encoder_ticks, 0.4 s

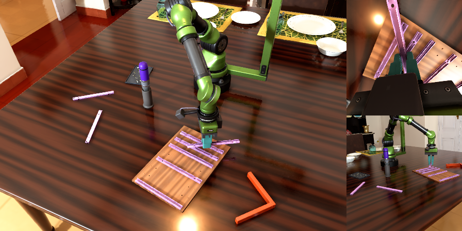R joints 22 41 51 104 -56 64 -91, 406 114 58, 0 0 -100, 87 49 0, 13. Camera 1064 321 819, -66 -33 -68, -41 91 -4
2303,2513,2628,3231,1412,2772,1012,13

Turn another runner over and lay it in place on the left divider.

2312,2566,2534,3107,1434,2793,1215,9
